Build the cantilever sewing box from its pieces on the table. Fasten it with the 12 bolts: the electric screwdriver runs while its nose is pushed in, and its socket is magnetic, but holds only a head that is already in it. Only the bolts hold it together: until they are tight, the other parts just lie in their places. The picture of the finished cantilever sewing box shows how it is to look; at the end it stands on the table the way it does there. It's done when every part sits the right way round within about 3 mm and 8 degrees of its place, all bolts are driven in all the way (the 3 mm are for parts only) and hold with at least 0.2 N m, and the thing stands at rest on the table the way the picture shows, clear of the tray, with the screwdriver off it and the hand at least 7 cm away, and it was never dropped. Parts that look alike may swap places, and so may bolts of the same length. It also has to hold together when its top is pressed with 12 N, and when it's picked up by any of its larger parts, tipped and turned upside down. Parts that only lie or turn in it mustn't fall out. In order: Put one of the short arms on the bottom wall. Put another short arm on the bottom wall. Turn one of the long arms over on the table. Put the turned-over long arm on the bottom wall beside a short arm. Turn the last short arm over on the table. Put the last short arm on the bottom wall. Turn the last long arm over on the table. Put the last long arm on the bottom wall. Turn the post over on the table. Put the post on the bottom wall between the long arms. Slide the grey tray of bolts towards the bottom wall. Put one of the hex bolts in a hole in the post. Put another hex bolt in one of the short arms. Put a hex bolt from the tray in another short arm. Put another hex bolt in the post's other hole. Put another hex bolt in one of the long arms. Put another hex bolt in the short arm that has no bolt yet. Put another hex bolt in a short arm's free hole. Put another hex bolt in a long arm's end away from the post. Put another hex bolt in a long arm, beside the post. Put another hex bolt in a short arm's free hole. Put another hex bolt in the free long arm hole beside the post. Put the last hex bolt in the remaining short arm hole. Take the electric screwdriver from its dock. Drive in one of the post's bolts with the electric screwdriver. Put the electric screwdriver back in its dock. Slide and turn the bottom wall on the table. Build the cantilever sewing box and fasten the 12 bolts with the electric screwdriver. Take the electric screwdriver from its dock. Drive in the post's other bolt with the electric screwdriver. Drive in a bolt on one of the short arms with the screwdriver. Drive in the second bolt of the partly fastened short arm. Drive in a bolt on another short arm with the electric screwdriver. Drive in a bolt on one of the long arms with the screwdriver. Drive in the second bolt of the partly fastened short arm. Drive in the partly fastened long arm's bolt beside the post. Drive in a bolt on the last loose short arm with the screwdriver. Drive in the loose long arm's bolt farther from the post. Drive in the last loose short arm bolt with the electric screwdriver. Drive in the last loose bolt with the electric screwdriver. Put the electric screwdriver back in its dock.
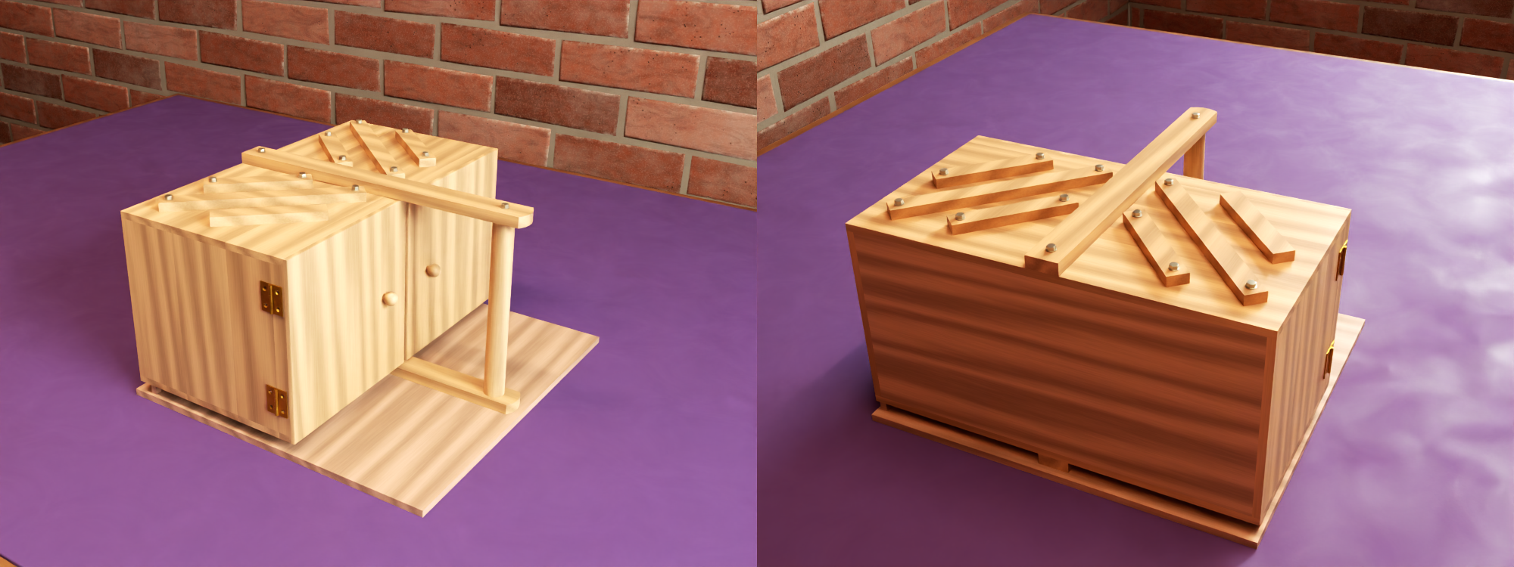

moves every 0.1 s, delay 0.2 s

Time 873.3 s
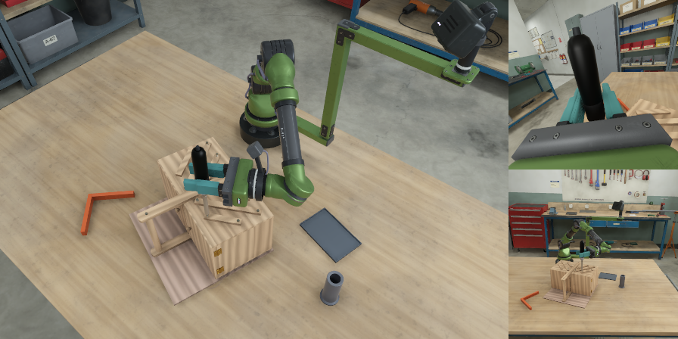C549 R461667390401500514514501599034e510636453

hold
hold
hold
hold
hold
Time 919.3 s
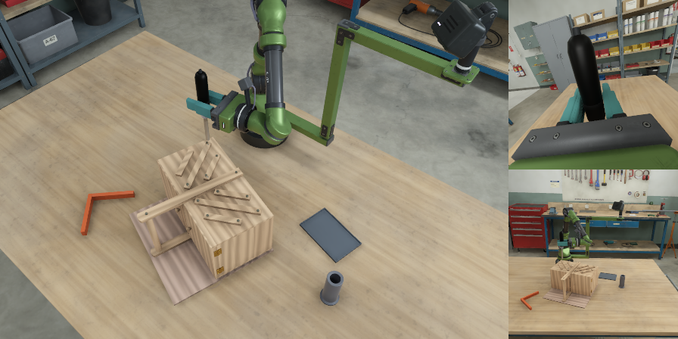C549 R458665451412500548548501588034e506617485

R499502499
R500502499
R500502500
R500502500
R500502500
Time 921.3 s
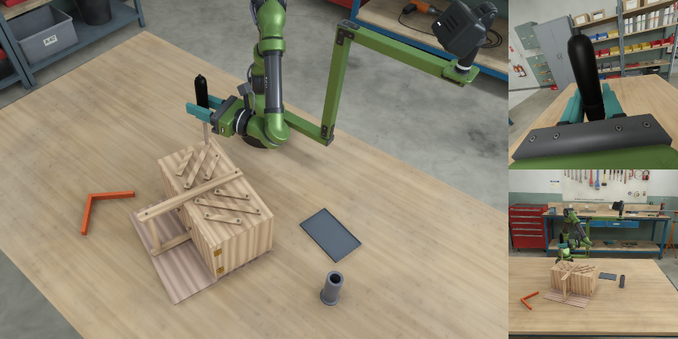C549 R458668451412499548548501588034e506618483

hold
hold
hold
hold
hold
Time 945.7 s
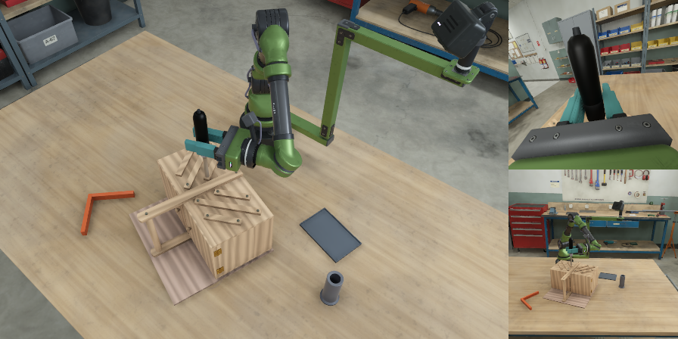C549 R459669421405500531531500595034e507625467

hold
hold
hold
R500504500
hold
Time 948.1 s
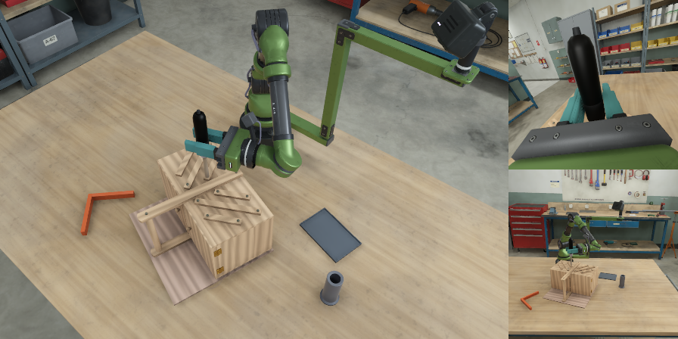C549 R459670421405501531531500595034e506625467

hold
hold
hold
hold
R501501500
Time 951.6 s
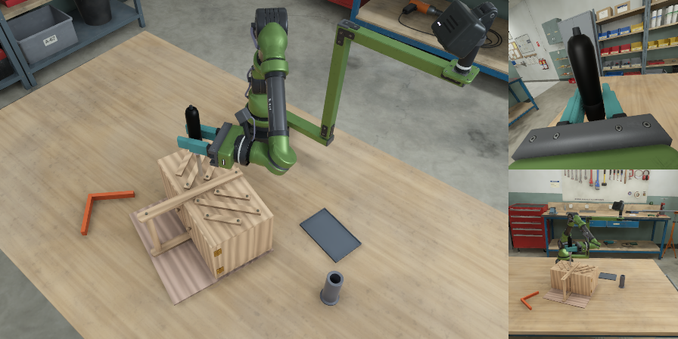C549 R455665418405500532532501595034e506625467

R490501494
R496502497
R499503498
R500502499
R500502500
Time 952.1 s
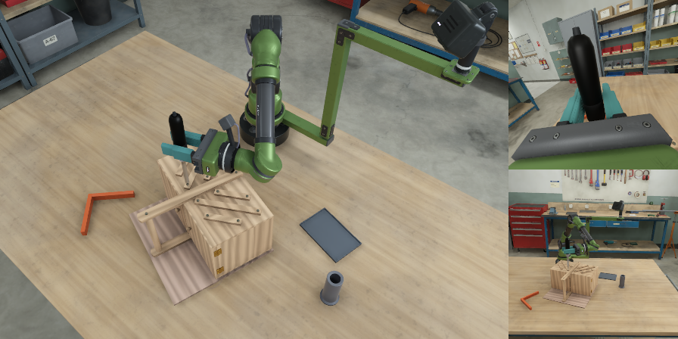C549 R448665413405500531531501595034e503627463

R500502500
R500502500
R500501501
R500501501
R500500501
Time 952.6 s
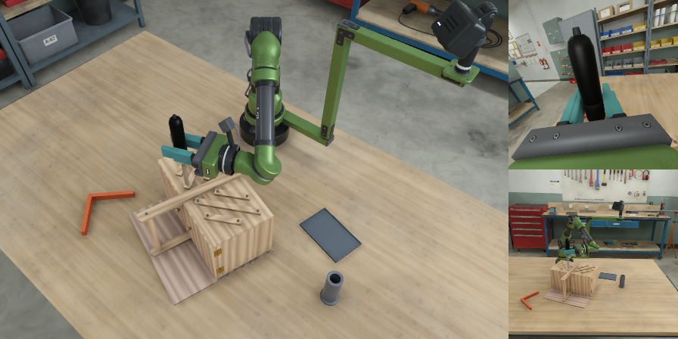C549 R448667413405500531531500595034e503628463

R500501501
R500501501
R500501501e496500500
hold
R500502500
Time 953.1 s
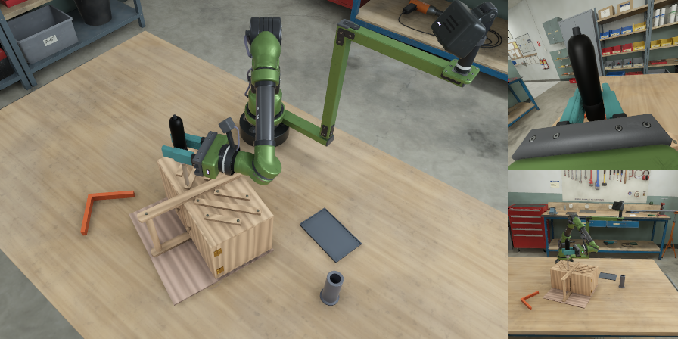C549 R448667414405500531531501595034e503628463

R500503500
hold
hold
hold
hold
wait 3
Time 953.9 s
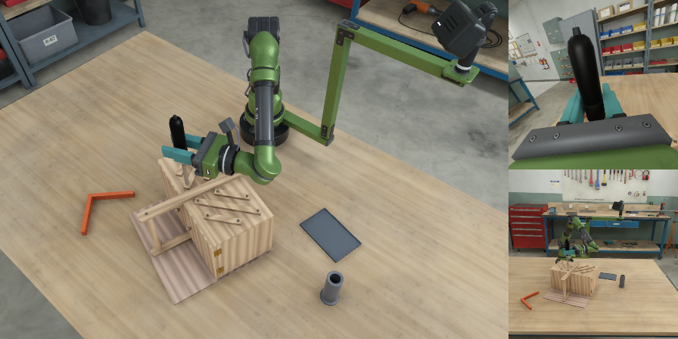C549 R448667414405500531531501595034e502628463

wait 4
R500503500
R500504500
R500504500
R501504500
R501504500
hold
hold
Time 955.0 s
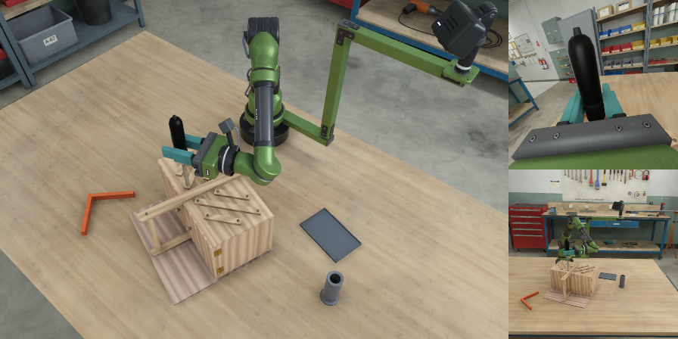C549 R447668414405501532532502595034e502628463

hold
hold
hold
hold
hold
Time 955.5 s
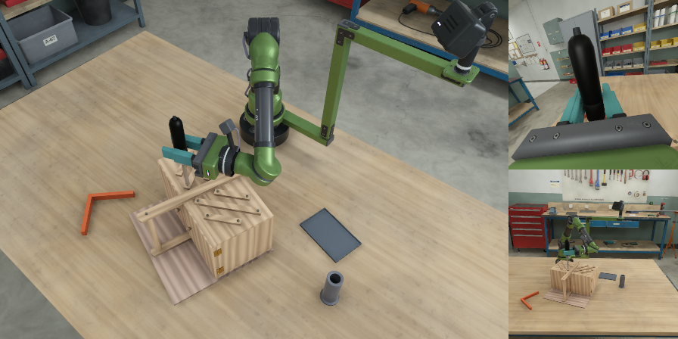C549 R448668414405500531531500595034e502628462

hold
R501504500
hold
R501504500
hold
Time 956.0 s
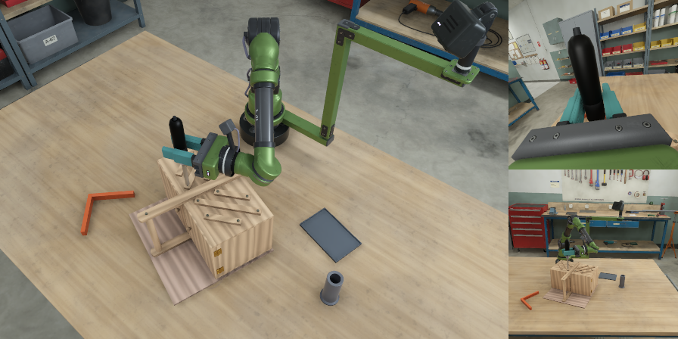C549 R448668414405500531531500595034e502628462

R501504500
hold
R501504499
R500504499
hold
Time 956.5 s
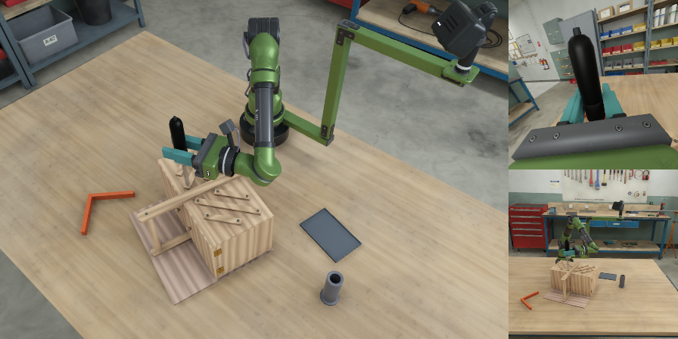C549 R448668414405500531531500595034e502628462

hold
R501503500
hold
R501504500
hold
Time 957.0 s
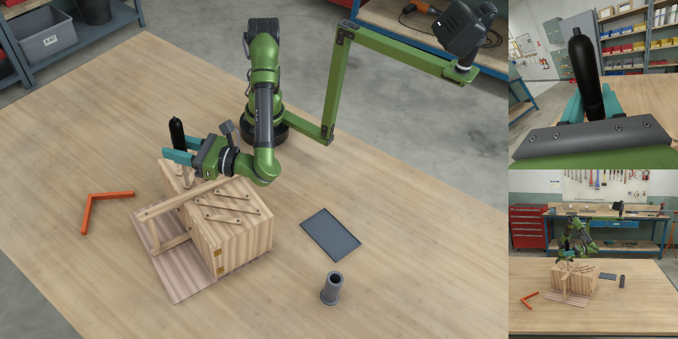C549 R447669414405500531531500595034e502628462

R500504500
hold
hold
hold
hold
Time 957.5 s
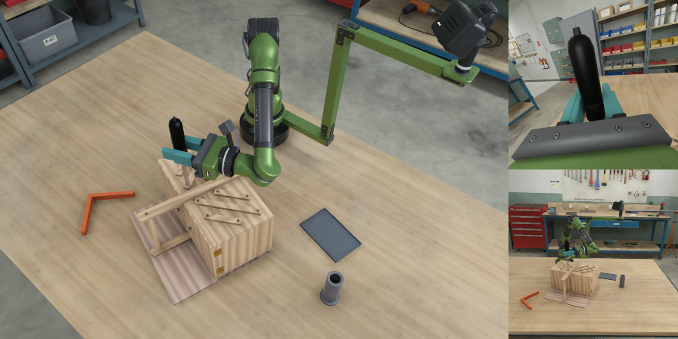C549 R447669414405500531531500595034e502628462

R501504499
hold
hold
hold
hold
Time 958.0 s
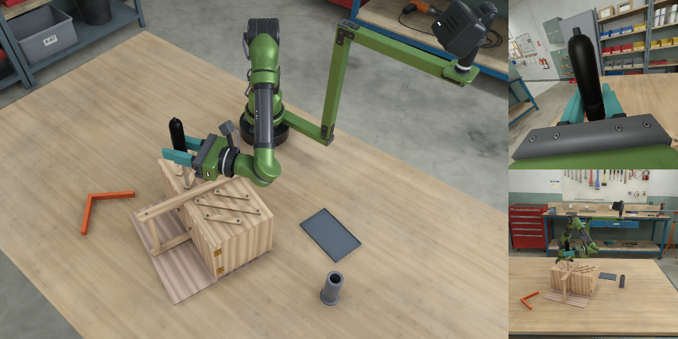C549 R447669414405500531531500595034e502628462

R501504500
hold
hold
hold
hold
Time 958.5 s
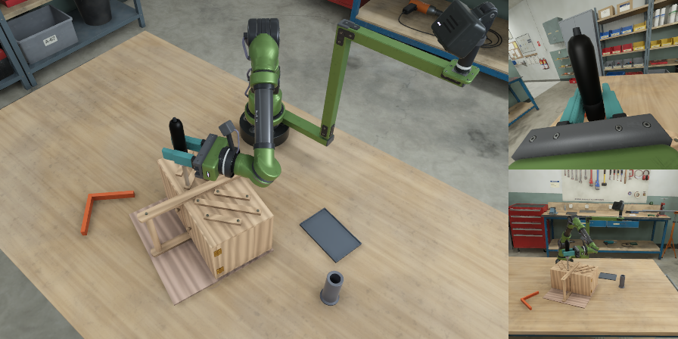C549 R447669414405500531531500595034e502628462

hold
hold
hold
hold
hold
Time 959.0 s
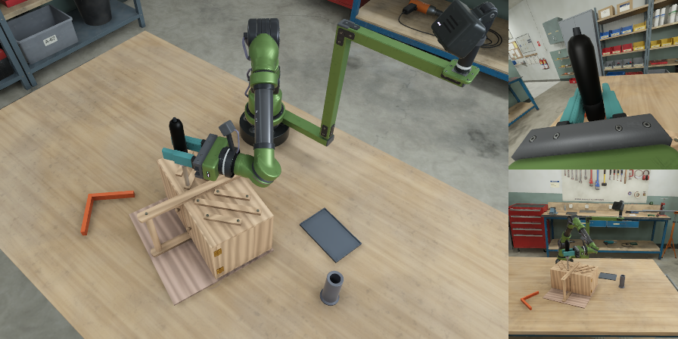C549 R447669414405500531531500595034e502628462

hold
hold
hold
hold
hold
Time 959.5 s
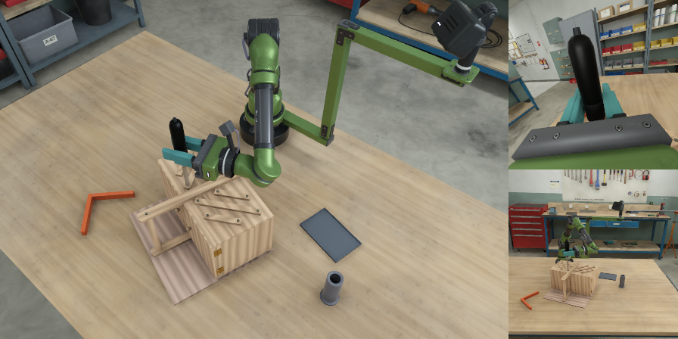C549 R447669414405500531531500595034e502628462

R501504500
hold
hold
hold
hold
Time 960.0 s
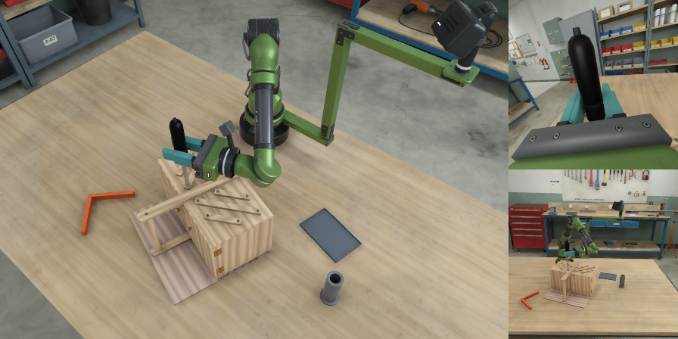C549 R448669414405500531531501595034e502628462

R501504500
hold
hold
hold
R500504500
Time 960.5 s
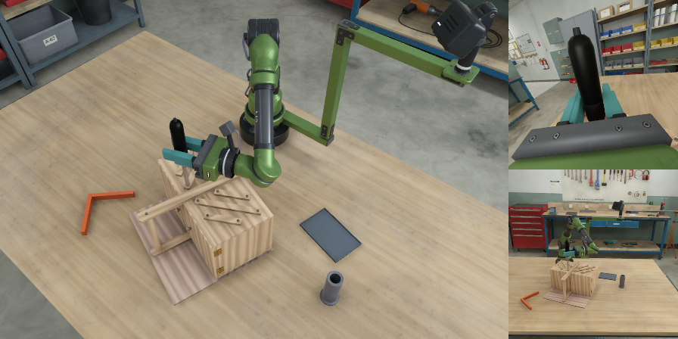C549 R448670414405500531531501595034e502628462

hold
hold
R501504499
hold
hold
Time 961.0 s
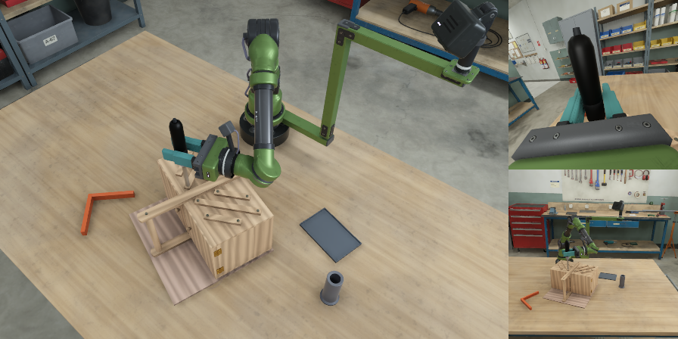C549 R447670414405500531531500595034e502628462

hold
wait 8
R501504500
hold
R501505500
hold
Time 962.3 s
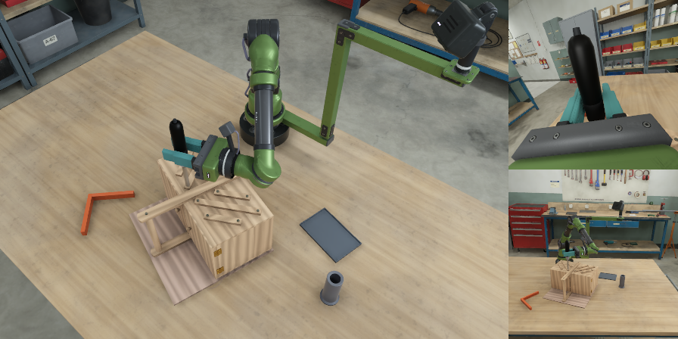C549 R448670414405500531531500595034e502628462

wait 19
R501504500
R501502500
R500498500
R500493500
R500490500
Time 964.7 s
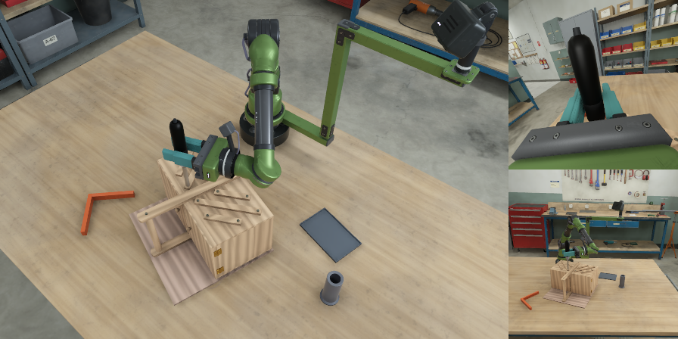C549 R448670414405500531531500595034e502628462

R500488499
R500491500
hold
hold
hold
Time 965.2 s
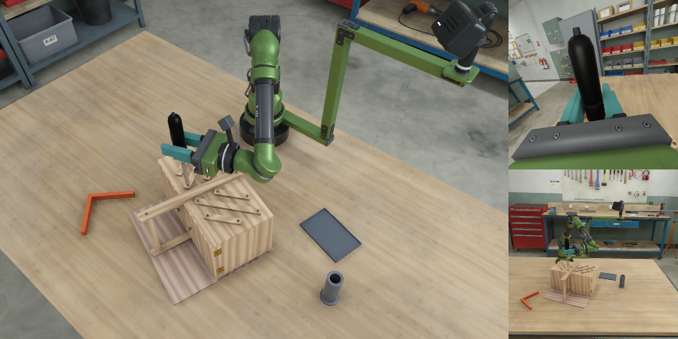C549 R447665414405501531531501595034e502627464

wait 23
R500499499
R498497497
R494495495500501500500
R489494490500503500500
R484494485500504501500
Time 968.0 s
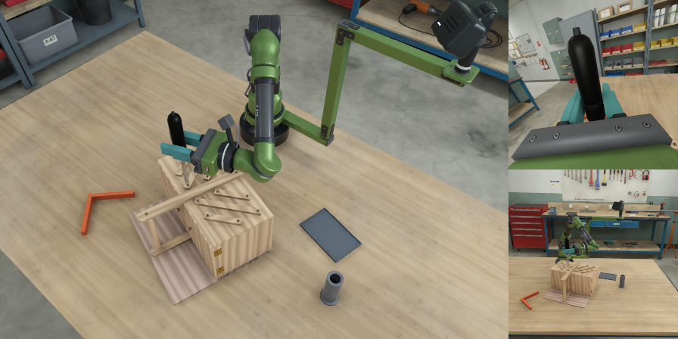C549 R447664413405500531531501595034e502628463

R479495479500505501500
R475497474500505500500
R473500473500505500500
R473502474501505501500e486532471
R477504478501504501500
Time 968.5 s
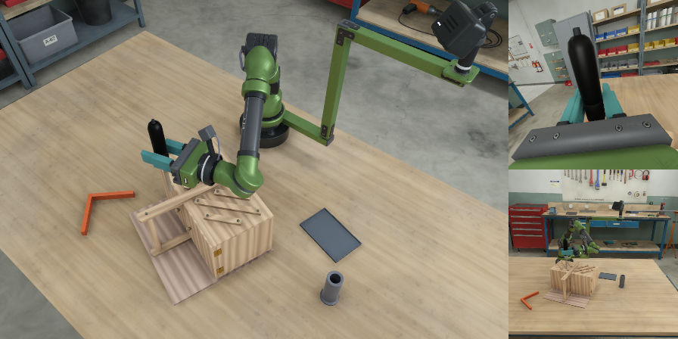C549 R438662404408500539539501592034e500635454

R483504484500503500500
R489503489500502500500
R493502494500502500500
hold
hold
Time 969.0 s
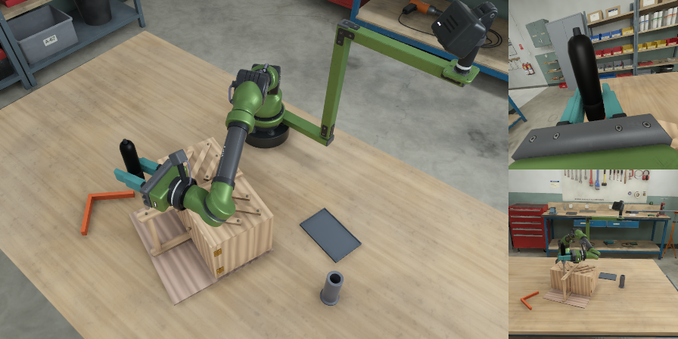C549 R427664393411500546546500589034e495650441

hold
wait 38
R500500500
R500502500
R500504500
R500505500
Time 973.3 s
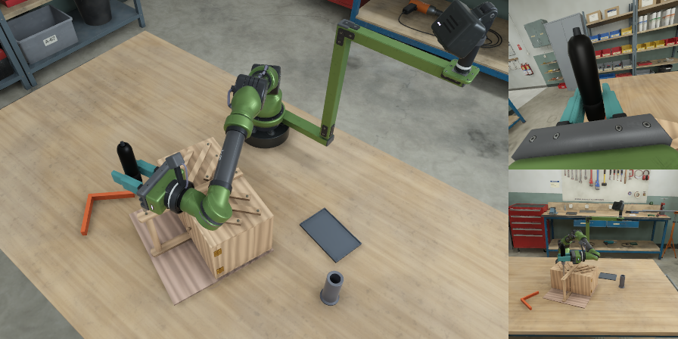C549 R427665393412500547547500588034e494652441

R499505501
R499504501
R500502500
R501502500
hold
